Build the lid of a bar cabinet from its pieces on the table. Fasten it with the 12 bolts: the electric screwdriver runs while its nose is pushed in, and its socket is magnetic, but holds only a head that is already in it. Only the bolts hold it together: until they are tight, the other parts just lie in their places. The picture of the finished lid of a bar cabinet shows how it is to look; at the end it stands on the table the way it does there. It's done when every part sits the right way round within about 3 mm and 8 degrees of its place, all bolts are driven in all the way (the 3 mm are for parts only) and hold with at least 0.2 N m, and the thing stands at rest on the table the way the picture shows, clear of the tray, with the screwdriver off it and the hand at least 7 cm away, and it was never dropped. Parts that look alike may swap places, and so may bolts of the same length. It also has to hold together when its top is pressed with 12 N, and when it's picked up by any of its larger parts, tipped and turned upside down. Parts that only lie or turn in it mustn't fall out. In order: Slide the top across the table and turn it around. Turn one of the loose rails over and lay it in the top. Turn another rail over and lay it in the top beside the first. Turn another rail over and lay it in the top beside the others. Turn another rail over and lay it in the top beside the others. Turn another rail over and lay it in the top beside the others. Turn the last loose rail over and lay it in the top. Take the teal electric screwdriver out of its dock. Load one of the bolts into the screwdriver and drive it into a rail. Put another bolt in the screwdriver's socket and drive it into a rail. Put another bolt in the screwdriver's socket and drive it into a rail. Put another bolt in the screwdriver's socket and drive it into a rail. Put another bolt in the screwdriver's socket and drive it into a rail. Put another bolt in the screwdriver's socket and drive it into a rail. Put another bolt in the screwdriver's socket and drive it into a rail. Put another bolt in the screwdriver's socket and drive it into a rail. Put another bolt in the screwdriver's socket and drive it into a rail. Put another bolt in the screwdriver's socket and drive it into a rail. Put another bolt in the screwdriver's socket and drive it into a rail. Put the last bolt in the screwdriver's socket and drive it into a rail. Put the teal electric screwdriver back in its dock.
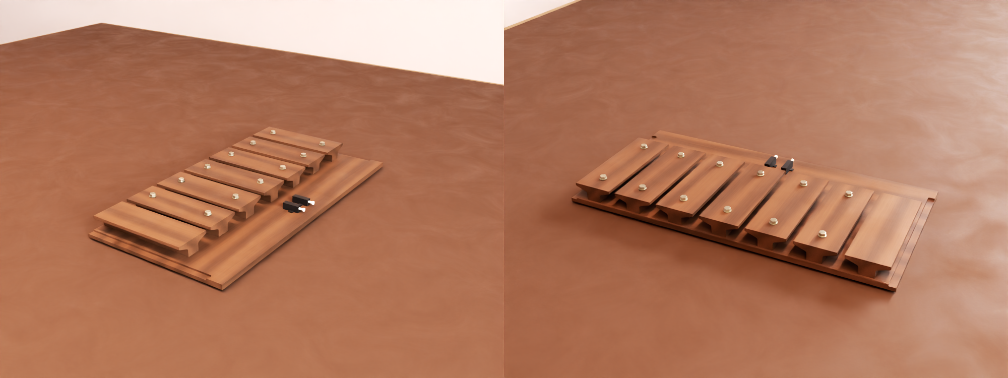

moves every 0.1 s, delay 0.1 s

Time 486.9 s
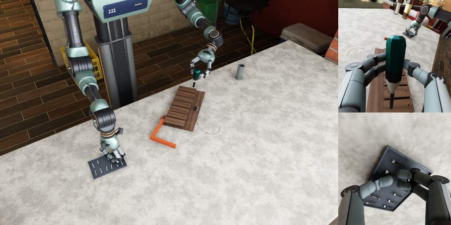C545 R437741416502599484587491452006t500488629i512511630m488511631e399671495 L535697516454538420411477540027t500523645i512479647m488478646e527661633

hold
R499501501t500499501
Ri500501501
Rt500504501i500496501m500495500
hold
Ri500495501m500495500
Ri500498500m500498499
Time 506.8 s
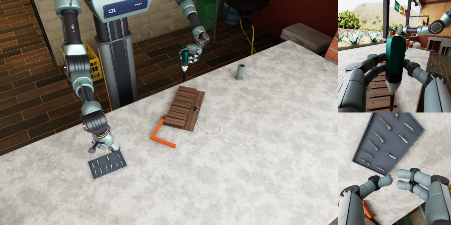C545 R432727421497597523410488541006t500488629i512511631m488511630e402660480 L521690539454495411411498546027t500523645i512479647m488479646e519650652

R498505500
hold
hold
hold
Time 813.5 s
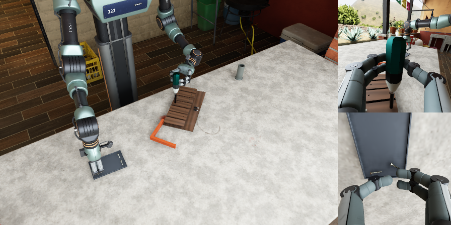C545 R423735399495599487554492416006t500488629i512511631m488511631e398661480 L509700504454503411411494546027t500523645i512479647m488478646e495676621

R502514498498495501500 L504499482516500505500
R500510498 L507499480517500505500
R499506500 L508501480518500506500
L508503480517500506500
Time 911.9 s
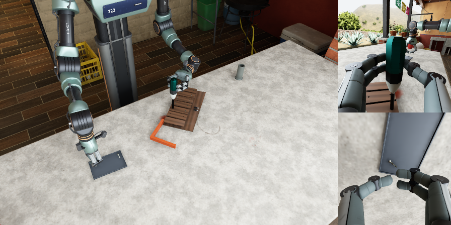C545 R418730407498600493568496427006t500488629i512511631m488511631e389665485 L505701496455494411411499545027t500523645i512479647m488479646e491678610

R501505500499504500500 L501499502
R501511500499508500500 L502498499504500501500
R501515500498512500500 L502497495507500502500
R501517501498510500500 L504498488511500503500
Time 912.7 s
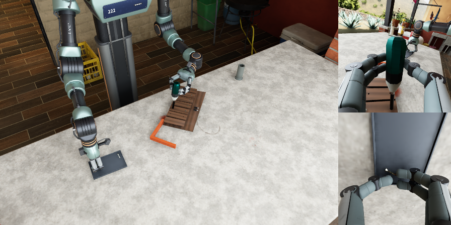C545 R419740407497600492556495417006t500488629i512511631m488511631e393664484 L509700487454515412412479543027t500523645i512479647m488479646e493679604

L507502481516500505500
L504500488511500503500
L501497495
L500493499501500500500
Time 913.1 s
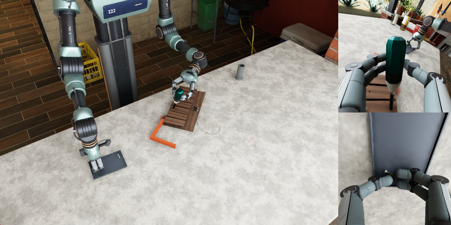C545 R419741407497600492556495417006t500488629i512511631m488511631e393664484 L511701481453527416413468539027t500523645i512479647m488478646e495680597

L499490501
L499488501
L499488501
L500491500
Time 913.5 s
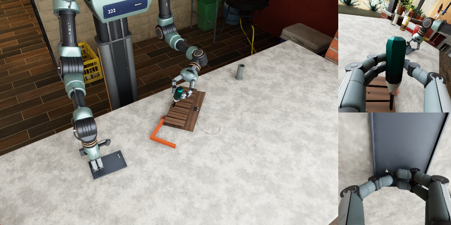C545 R419741407497600492556495417006t500488629i512511631m488511631e393664484 L511698480453527416413468538027t500523645i512479647m488478646e495680597

hold
L500498501
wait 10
R499499502
R498500503
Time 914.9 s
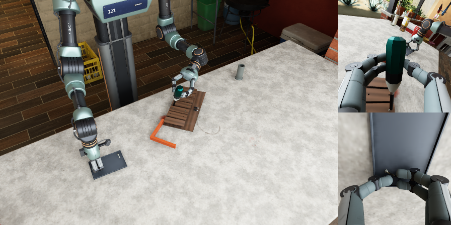C545 R419741407497600492556495417006t500488629i512511631m488511631e393665484 L511697480453527416413468539027t500523645i512479647m488478646e495680596

hold
R499501501
R500501501
hold
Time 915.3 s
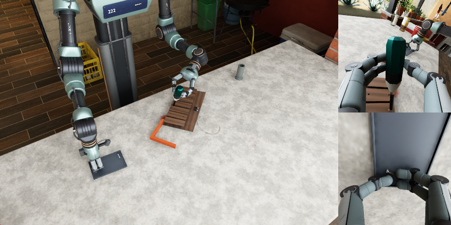C545 R419741407497600492556495417006t500488629i512510630m488511631e393665485 L511697480453527416413468539027t500523645i512479647m488478646e495680596

Ri500501500
Rt500503500i500498500m500497500
Rt500505500i500495500m500495500
Rm500495500
Rt500504501i500495501m500495500
Rt500499500i500500501m500499499
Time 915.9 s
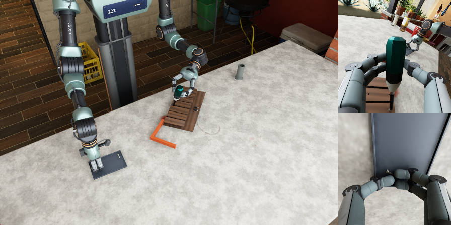C545 R419741407497600492556495417000t500492629i512506630m488506631e393665485 L511697480453527416413468539027t500523645i512479647m488478646e495680596

Rt500501499i500499500m500498499
Rt500503498i500497499m500496498
Rt500505497i500497498m500496498
Rt500504498
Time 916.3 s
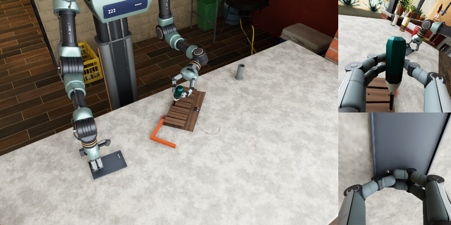C545 R419741407497600492556495417000t500493628i512504629m488504630e393665485 L511697480453527416413468539027t500523645i512479647m488478646e495680596

Rt500502500i500499500m500499500
hold
hold
Rt500502499
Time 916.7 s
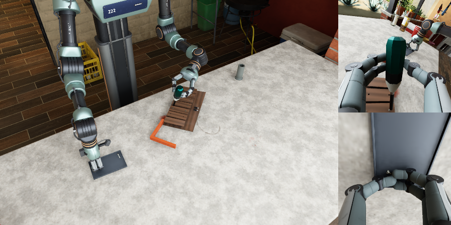C545 R419741407497600492556495417000t500494629i512504629m488503630e393665485 L511697480453527416413469539027t500523645i512479647m488478646e495680596

hold
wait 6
R500498501
R500494501 L500497501
R502487503500501499500m500498499 L500495501
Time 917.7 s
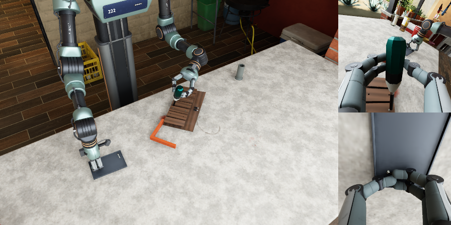C545 R419741407497600492556495417000t500494629i512504630m488503630e393665485 L511697480453527416413468539027t500523645i512479647m488478646e495680596

R506479506500502497500 L500493501
R512475513501506494500i500498499 L500491501499500501500
R521476523503511489500 L500488500498501502500
R529480530506516484500 L500486498496502503500
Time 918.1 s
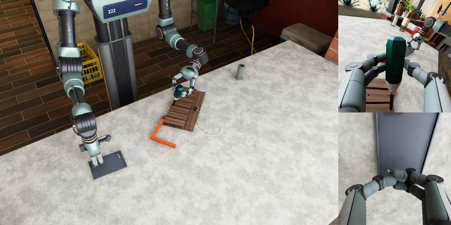C545 R423733411503600493551492414000t500494629i512504630m488503630e388667489 L511694480453526416414468539027t500523645i512479647m488478646e496680596

R534485531508520480500 L500485496494503503500
R538488531511522478500 L500485494492504504500
R540490532514524476500 L500483492490505506500
R540489532517525476500 L501482492488506507500
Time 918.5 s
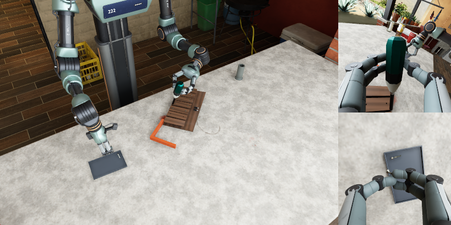C545 R438728424529596500522494403000t500494629i512504630m488503630e384671495 L511688478447515416417467546027t500523645i512479647m488478646e499679593

R539488532520524476500 L501481492487506507500
R539487533522523476500 L500481491487506507500
R538486533524522477500 L500481491487505507500
R536487533525520478500 L501482491487505507500
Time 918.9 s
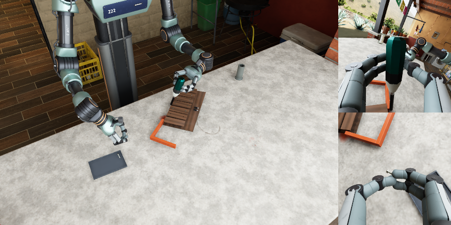C545 R453723435557582509493516401000t500494629i512504630m488503630e381672500 L511681474441497420424468557027t500523645i512479647m488478646e502679588

R537488532526517479500 L501481490487505507500
R538490532525514482500t500503499i500498499 L501481489488505507500
R540491530524511484500t500503498m500497498 L500481489488505506500
R538493527520509487500i500497499 L499482489489505506500
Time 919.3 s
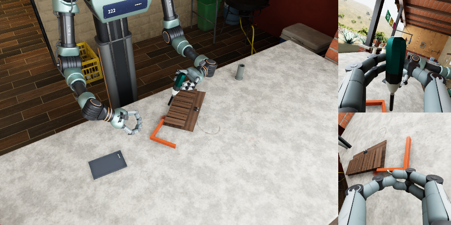C545 R471718450582554517479557421000t500495629i512504630m488503630e385676509 L511673469436474428433473569027t500523645i512479647m488478646e506676576

R534497522514506491500t500503498 L497485488491504505500
R527500517508503495500 L496490489494503503500
R519502511504501497500 L494498492497502502500
R510502506 L493504496
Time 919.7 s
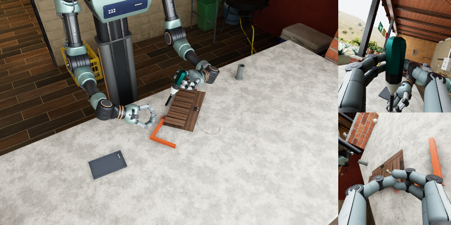C545 R485717458589541520481573434000t500495629i512503630m488503630e393678514 L510668464434463435438478575027t500523645i512479647m488478646e507673568

R504501503 L494506499
L496505501
L498503501
hold
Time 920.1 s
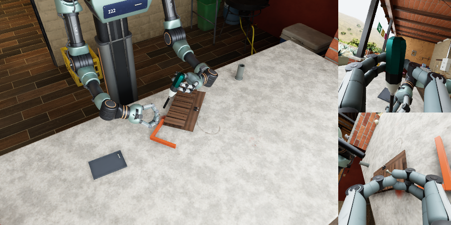C545 R487717459589540520482573435000t500495629i512503630m488503630e394678514 L508671463434462435438477576027t500523645i512479647m488478646e507673567

L499499501
hold
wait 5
L499498501499500500500
hold
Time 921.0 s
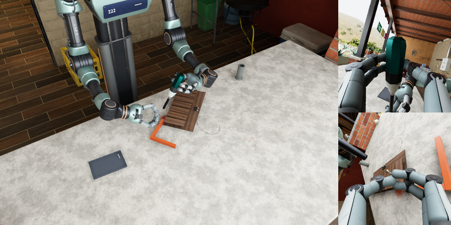C545 R487717459589540520482573434000t500495629i512503630m488503630e394678514 L508671463434462435438477575027t500523645i512479647m488478646e507673567

hold
hold
hold
hold
hold
hold
hold
hold
hold
hold
hold
hold
hold
Lm500522491
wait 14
R500499501499503500500 L498500501
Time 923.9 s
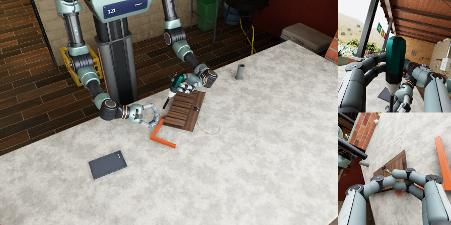C545 R487717459589540520482573434000t500495629i512503630m488503630e394678514 L508671463434462435438478576027t500523645i512479647m488478646e507673567

R500499502497507500500 L497502501
R500500503494512499500 L495505501
R500499503492516498500 L494507501
R500500503493515499500 L493508501
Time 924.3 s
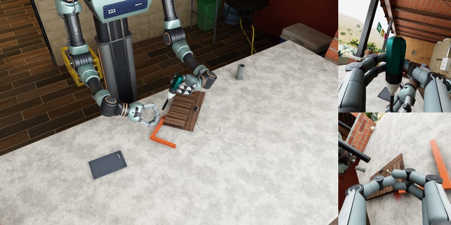C545 R487718459592540503472569433000t500495629i512503630m488503630e391679523 L507674463434462435438478576027t500523645i512479647m488478646e506673566

R500499502495511499500 L494507500
R500499501498506499500 L496505499
L497503498
L497501499
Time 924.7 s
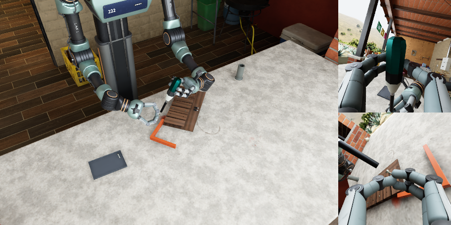C545 R487718459592539492466566433000t500495629i512503630m488503630e391680529 L505676463434462435438478576027t500523645i512479647m488478646e506672566

hold
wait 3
L500498501
hold
hold
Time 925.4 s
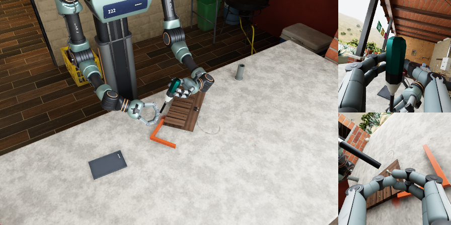C545 R487718459592539492466566434000t500495629i512503630m488503630e391680530 L505677463434462435438478576027t500523645i512479647m488478646e506672565

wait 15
R500497501
R502494501
R503493501
R502493500
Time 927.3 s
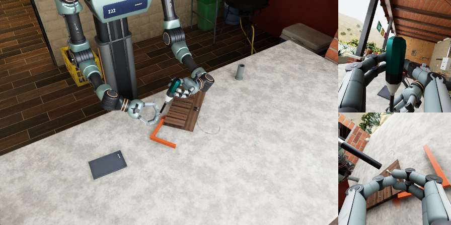C545 R488717459592539492466567434000t500495629i512503630m488503630e391680530 L505677463434462435438478576027t500523645i512479647m488478646e506672565

R501494500
R500496501
R500497501
hold
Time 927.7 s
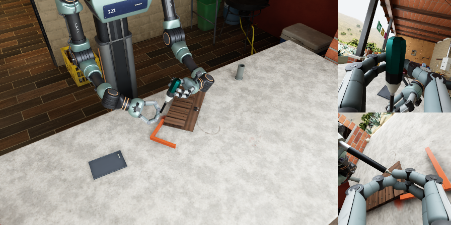C545 R488715459592539492466566434000t500495629i512503630m488503630e392680530 L505677463434462435438478576027t500523645i512479647m488478646e506672565

R500497501
R501497500
hold
R500497501
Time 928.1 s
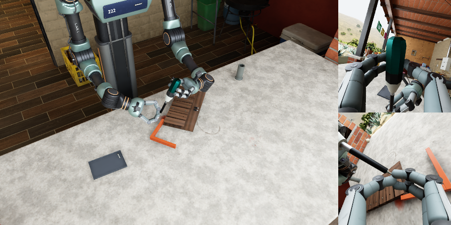C545 R489714459592539492466566434000t500495629i512503630m488503630e392680530 L505677463434462435438478576027t500523645i512479647m488478646e506672565

R500497502
hold
R501498501
hold
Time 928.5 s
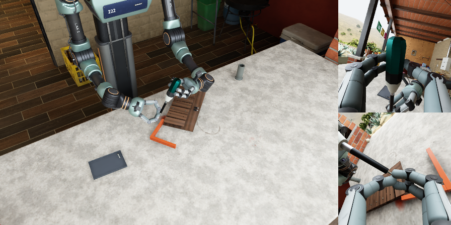C545 R489714459592539492466566434000t500495629i512503630m488503630e392680530 L505677463434462435438478576027t500523645i512479647m488478646e506672565

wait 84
Rt500501499i500499499m500499499
Rt500497500i500504500m500504500
Rt500494501i500507501m500507501
Rt500493501i500507501m500507501
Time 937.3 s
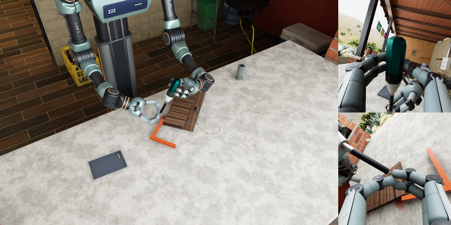C545 R489714459592539492466567434000t500494628i512505630m488505630e392680530 L505677463434462435438478576027t500523645i512479647m488478646e506672565

Rt500494501
Rt500497500
hold
Rt500501500
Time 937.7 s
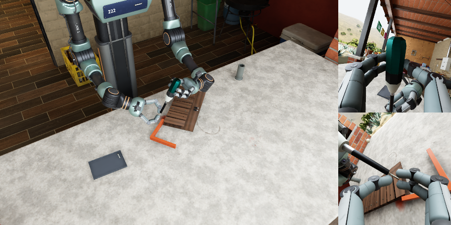C545 R489714459592539492466566434006t500488629i512511631m488511631e392680530 L505677463434462435438478576027t500523645i512479647m488478646e506672565

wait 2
R496498502 L501495501
R491496502499500500500 L503492502
R484494498495498503500 L508492507501498498500
R477494493489495506500 L514495515502495496500
R474495486480489511500 L519504525503489490500
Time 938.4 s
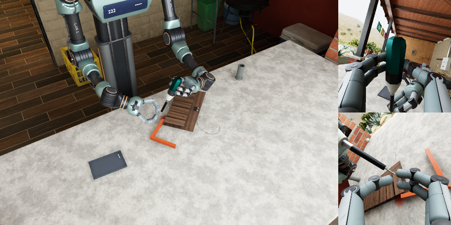C545 R485712458591541492465562430006t500488630i512511631m488511631e387679529 L507675464435464434437478574027t500523645i512479647m488478646e506674569

R473498482472483516500 L523513532505483485500
R476500479468479518500 L523519535506481481500
R477502480468477519500 L523519534507481480500
R481503481470475519500 L519519526506486484500
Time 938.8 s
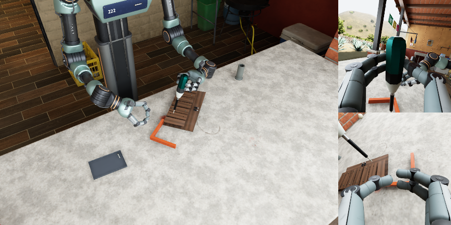C545 R474713451582557494477522405006t500488630i512511631m488511631e382678520 L517682476446483418418490556027t500523645i512479647m488479646e505678592

R483503482470473520500 L513521518504491489500
R484504483472471520500 L506517509502495494500
R484504483474469520500 L501512503
R485503483477468519500 L499505500
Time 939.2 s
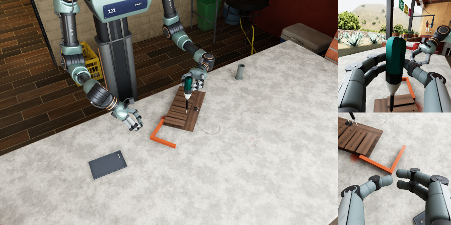C545 R467715444567574495510484402006t500488630i512511631m488511631e384677513 L522689482454495411411499546027t500523645i512479647m488479646e505678599

R486502483478466519500
R485502484480464519500
R485503485483464519500
R485503485485463519500
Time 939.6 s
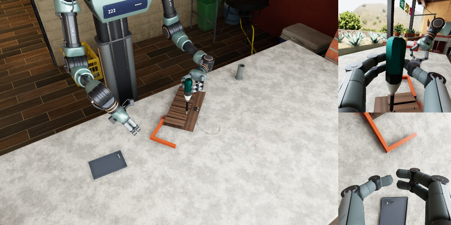C545 R460717436544590497565466432006t500488630i512511631m488511631e393675504 L522691482455495411411499545027t500523645i512479647m488479646e505679599

R485503484487461519500
R484504483489460518500
R483505482492460518500
R481506480494461518500
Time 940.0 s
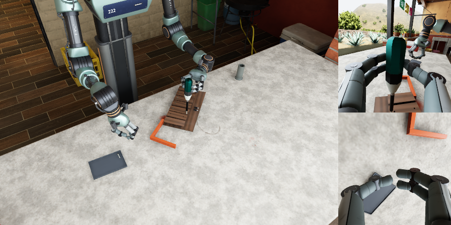C545 R453719429520598499597480484006t500488630i512511631m488511631e401671496 L522691482455495411411499545027t500523645i512479647m488479646e505679599

R480507478496461517500
R481511479498466514500
R483514483500475511500
R488514490500486507500
